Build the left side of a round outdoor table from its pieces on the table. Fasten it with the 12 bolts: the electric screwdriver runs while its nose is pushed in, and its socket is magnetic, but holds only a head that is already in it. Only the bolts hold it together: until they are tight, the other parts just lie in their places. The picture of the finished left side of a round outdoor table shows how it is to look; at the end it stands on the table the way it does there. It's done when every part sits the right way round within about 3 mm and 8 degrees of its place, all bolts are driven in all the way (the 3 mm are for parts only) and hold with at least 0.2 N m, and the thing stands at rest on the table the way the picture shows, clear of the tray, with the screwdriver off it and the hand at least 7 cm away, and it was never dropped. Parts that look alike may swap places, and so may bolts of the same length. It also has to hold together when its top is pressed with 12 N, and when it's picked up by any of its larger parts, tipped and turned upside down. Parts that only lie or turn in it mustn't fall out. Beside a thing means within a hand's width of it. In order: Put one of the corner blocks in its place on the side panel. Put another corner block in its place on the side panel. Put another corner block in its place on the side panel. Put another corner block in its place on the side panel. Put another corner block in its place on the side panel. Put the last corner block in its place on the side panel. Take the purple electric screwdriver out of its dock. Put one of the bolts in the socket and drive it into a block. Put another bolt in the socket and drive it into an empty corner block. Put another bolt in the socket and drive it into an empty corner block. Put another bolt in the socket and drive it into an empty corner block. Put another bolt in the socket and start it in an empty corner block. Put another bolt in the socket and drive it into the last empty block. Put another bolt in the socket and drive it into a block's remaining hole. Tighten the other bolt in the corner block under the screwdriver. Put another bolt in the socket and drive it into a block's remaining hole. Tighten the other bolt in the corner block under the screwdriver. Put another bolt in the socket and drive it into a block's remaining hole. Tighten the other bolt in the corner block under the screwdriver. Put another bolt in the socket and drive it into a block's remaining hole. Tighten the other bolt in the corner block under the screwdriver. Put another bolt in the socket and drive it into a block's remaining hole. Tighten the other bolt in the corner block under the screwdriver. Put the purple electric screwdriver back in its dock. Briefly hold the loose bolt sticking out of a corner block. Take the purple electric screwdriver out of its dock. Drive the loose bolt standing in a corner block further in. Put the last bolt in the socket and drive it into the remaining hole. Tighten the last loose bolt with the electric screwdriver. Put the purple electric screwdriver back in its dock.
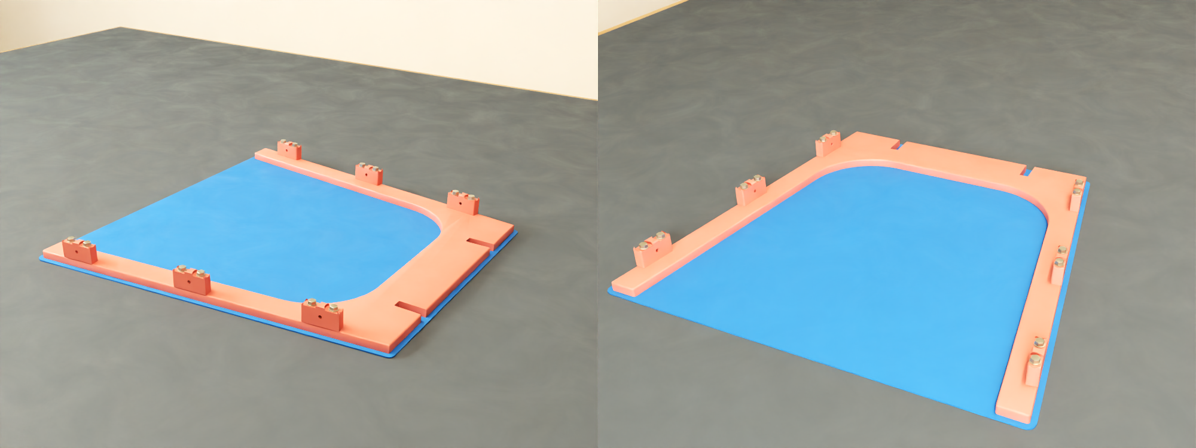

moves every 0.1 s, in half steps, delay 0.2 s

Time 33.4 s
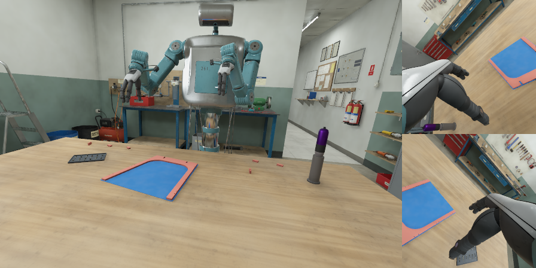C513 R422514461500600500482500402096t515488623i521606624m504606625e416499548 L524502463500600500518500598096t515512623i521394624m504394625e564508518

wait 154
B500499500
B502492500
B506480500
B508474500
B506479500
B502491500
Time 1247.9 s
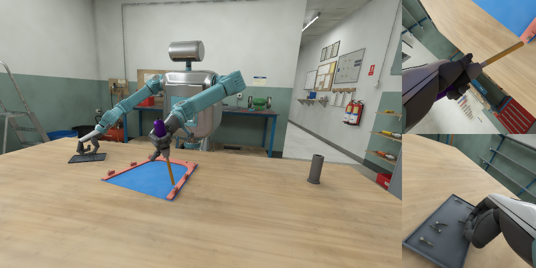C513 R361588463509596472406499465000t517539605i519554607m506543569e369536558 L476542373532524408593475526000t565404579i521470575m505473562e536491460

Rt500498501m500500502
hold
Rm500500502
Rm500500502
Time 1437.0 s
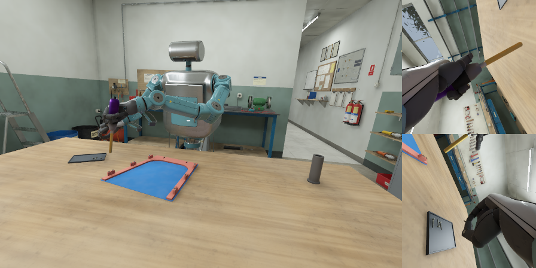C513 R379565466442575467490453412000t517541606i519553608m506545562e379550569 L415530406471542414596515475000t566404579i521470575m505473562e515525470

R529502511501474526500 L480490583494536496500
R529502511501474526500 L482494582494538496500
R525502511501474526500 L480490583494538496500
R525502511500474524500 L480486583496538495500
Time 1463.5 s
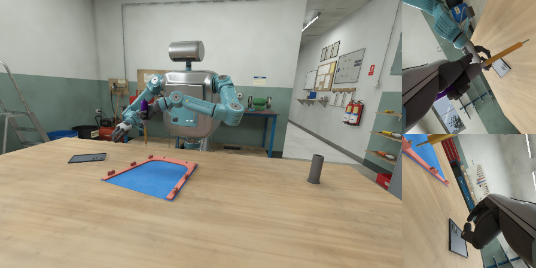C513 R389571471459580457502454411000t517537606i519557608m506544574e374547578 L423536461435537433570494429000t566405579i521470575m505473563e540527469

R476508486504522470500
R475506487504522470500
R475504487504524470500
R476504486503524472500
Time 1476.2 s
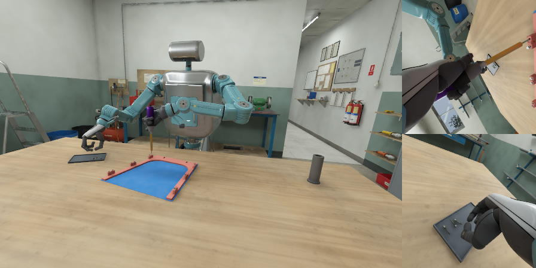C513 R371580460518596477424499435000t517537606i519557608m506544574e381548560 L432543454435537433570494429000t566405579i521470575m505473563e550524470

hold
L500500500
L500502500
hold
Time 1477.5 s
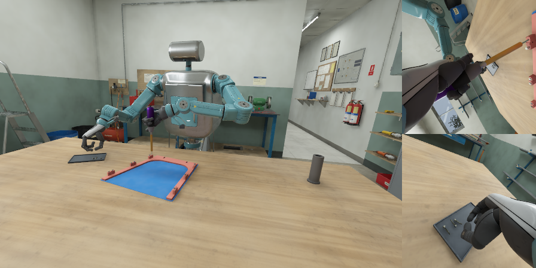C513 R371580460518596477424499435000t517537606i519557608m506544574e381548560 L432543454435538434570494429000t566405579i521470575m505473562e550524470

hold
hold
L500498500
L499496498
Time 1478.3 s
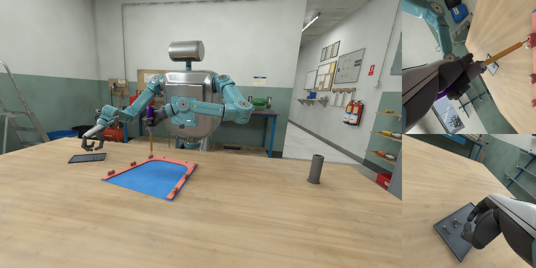C513 R371580460518596477424499435000t517537606i519557608m506544574e381548560 L432543453435537433570494429000t566405579i521470575m505473562e550524470

L501500502
L501502502
L502502499
L502502499
hold
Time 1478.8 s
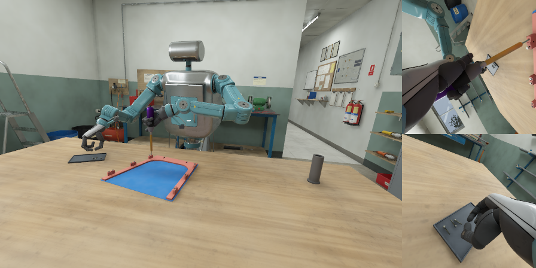C513 R371580460518596477424498435000t517537606i519557608m506544574e381547560 L432543454435537434570494429000t566405579i521470575m505473562e550524470

L500498500
hold
hold
hold
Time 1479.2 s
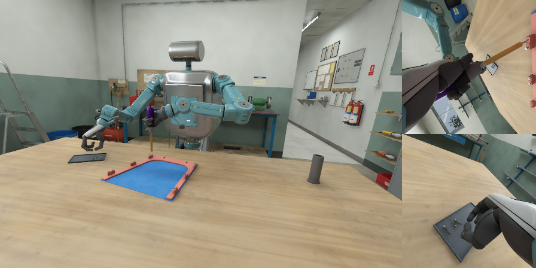C513 R371580460518596477424499435000t517537606i519557608m506544574e381548560 L432543453435538433570494429000t566405579i521470575m505473562e550524470

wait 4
L500498500
L500494500
L500488500
L501482502
L501486502
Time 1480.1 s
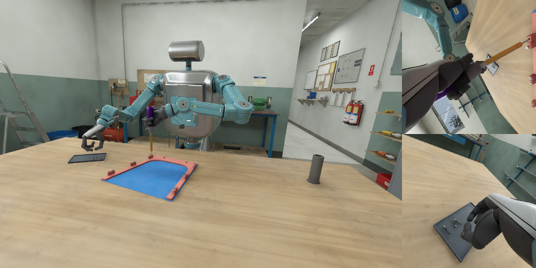C513 R371580460518596477424499435000t517537606i519557608m506544574e381548560 L432542453435537433570494429000t566405579i521470575m505473562e550524470

L501496502
L500504500
L500506500
hold
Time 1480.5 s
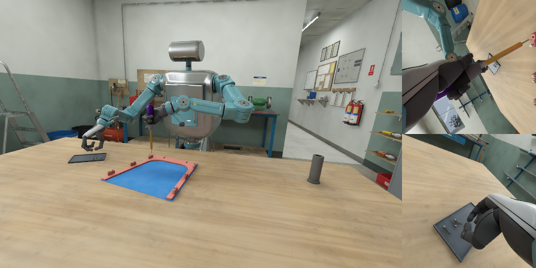C513 R371580460518596477424499435000t517537606i519557608m506544574e381548560 L432540454435537433570494429000t566405579i521470575m505473562e550523469

hold
hold
hold
hold
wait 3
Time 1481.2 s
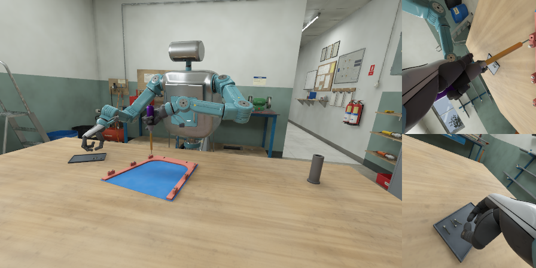C513 R371580460518596477424499435000t517537606i519557608m506544574e381548560 L432541454435537433570494429000t566405579i521470575m505473562e550523469

hold
hold
hold
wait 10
L501502502
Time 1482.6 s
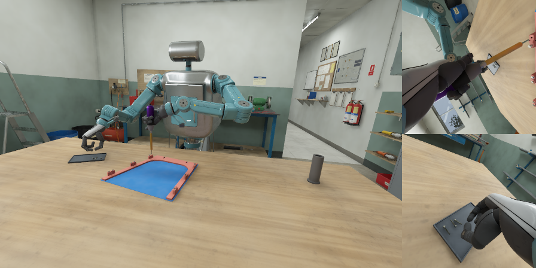C513 R371580460518596477424499435000t517537606i519557608m506544574e381548560 L432541454435537433570494429000t566405579i521470575m505473562e550523469

L501504502
L501506502
hold
L499502503
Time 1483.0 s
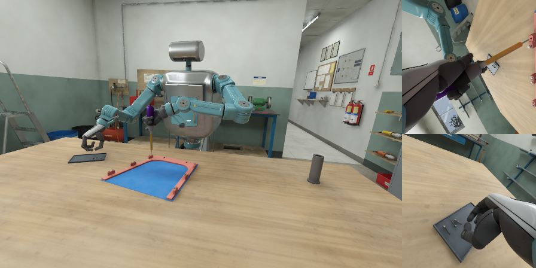C513 R371580460518596477424499435000t517537606i519557608m506544574e381548560 L432542454435537433570494429000t566405579i521470575m505473562e550524470

L500502500
hold
L502500499
hold
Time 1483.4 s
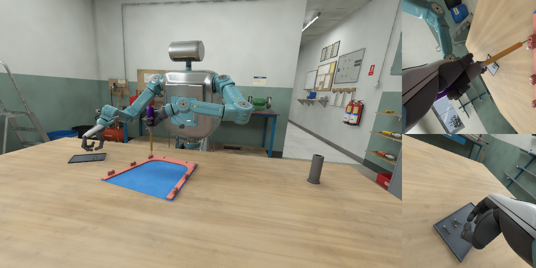C513 R371580460518596477424499435000t517537606i519557608m506544574e381548560 L432543454435537433570494429000t566405579i521470575m505473562e550524470

L501500502
L500502500
hold
L500502500
hold
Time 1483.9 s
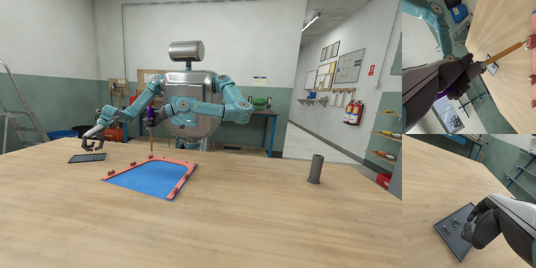C513 R371580460518596477424499435000t517537606i519557608m506544574e381548560 L432543454435537433570494429000t566405579i521470575m505473562e550524470

L501502502
L500506500
L500508500
L501508502
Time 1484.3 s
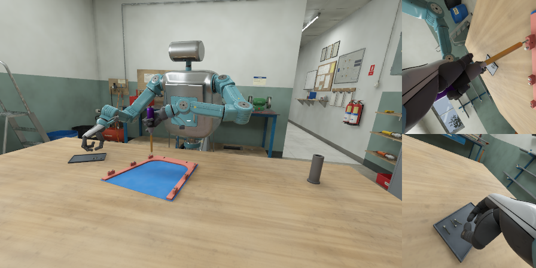C513 R371580460518596477424499435000t517537606i519557608m506544574e381548560 L432544454435537433570494429000t566405579i521470575m505473562e550525470

L501506502
L502504499
hold
L502502499
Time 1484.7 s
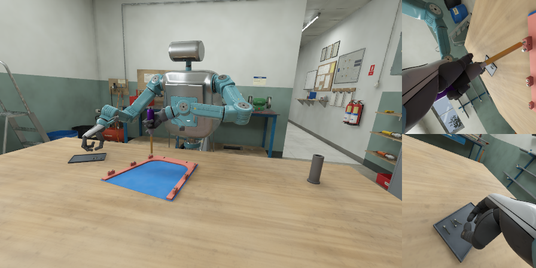C513 R371580460518596477424499435000t517537606i519557608m506544574e381548560 L432546454435537433570494429000t566405579i521470575m505473562e550525471

hold
L500502500
hold
L501502502
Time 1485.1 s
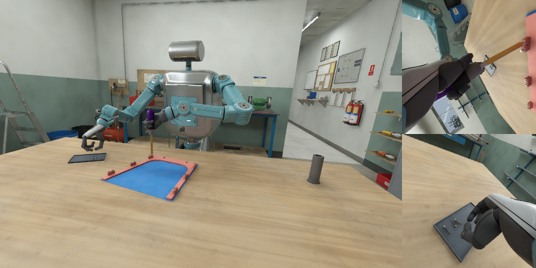C513 R371580460518596477424499435000t517537606i519557608m506544574e381548560 L432546453435537433570494429000t566405579i521470575m505473562e551525471

hold
L500498500
hold
hold
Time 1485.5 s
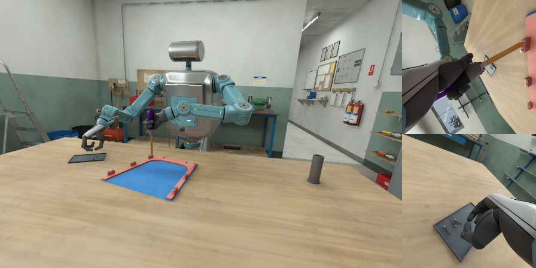C513 R371580460518596477424498435000t517537606i519557608m506544574e381548560 L432546454435538434570494429000t566405579i521470575m505473562e550525471

hold
hold
hold
hold
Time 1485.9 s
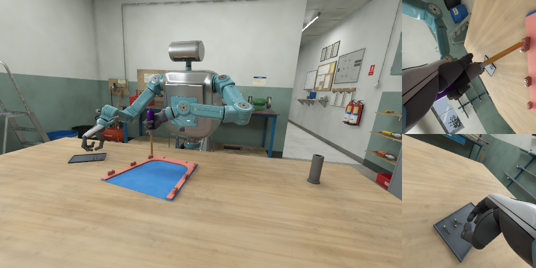C513 R371580460518596477424499435000t517537606i519557608m506544574e381548560 L432546453435538433570494429000t566405579i521470575m505473562e550525471

hold
L501502502
L500508500
L500512500
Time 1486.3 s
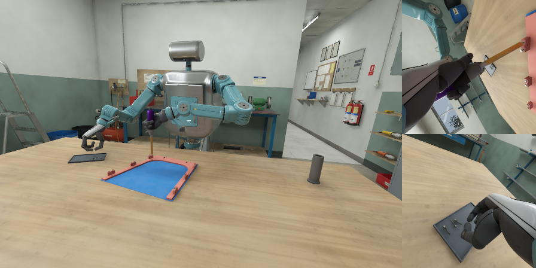C513 R371580460518596477424499435000t517537606i519557608m506544574e381547560 L432546453435537433570494429000t566405579i521470575m505473562e550526471

L499514498
L499512498500500500500
L501510497
hold
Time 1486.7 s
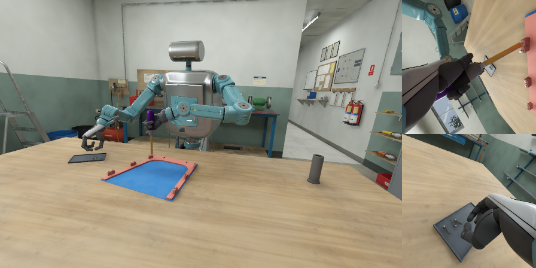C513 R371580461518596477424498435000t517537606i519557608m506544574e381547560 L432547453435538434570494429000t566405579i521470575m505473562e550526471

L502512499
hold
L502512499
L503512497
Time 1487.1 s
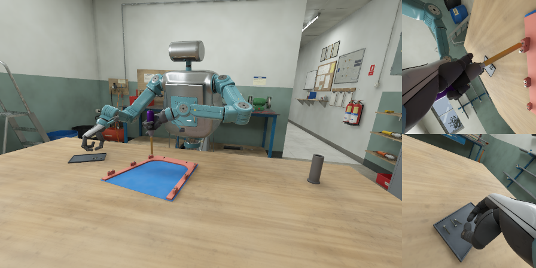C513 R371580461518596477424498435000t517537606i519557608m506544574e381548560 L432547453435538434570494428000t566405579i521470575m505473562e550526471

hold
L501512497
L499512498
hold
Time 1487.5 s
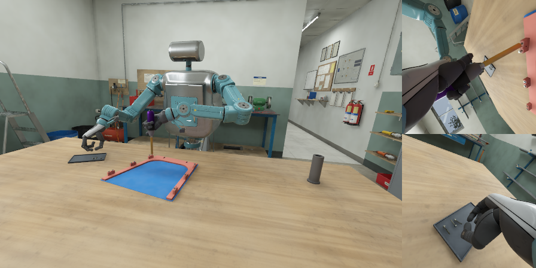C513 R371580461518596477424498435000t517537606i519557608m506544574e381548560 L432548453435538434570494428000t566405579i521470575m505473562e550525470

L499512498
L500512500
L500512500
L500512500
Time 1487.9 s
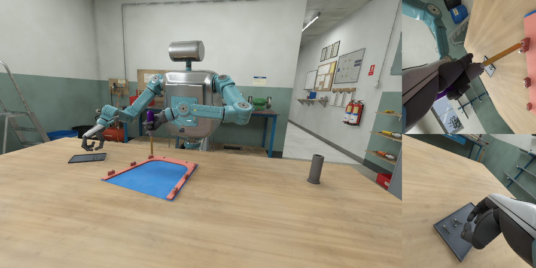C513 R371580461518596477424498435000t517537606i519557608m506544574e381548560 L432548453435538434570494428000t566405579i521470575m505473562e550525470

hold
L502512499
L504512498
L504514498
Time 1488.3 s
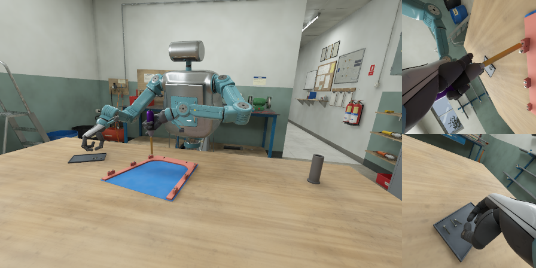C513 R371580461518596477424498435000t517537606i519557608m506544574e381548560 L432548454435538434569494428000t566405579i521470575m505473562e550526470

L504514498
hold
L503512497
hold
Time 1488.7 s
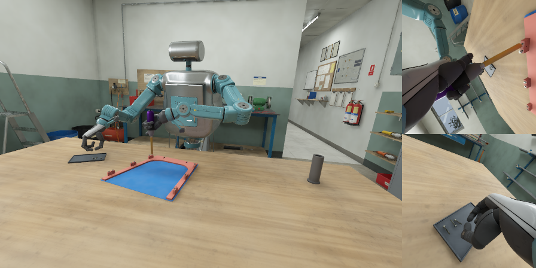C513 R371580461518596477424498435000t517537606i519557608m506544574e381547560 L432548454435538434569494428000t566405579i521470575m505473562e550525471

L503514497
hold
hold
hold
